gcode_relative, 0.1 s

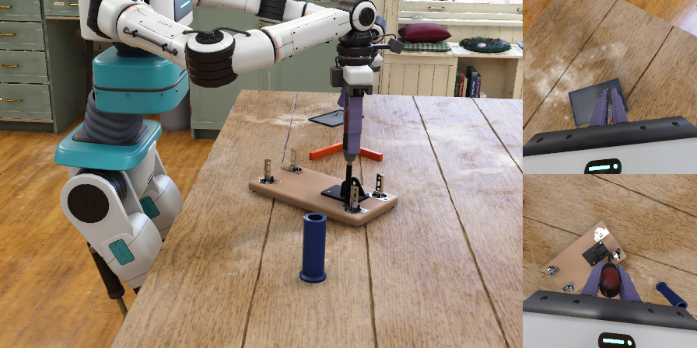R 539 -281 159, 3 0 -100, 17 -98 1, 33. L 537 446 47, -28 32 -91, 75 66 0, 9. Base. Camera 485 -1640 619, -9 93 -36, 100 10 1

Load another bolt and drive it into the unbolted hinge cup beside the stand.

T1 G91 G1 X0.0 Y0.0 Z0.0 A0.0 B0.0 C0.0 S0.0
T2 G91 G1 X0.0 Y0.0 Z0.0 A0.0 B0.0 C0.0 S9.5
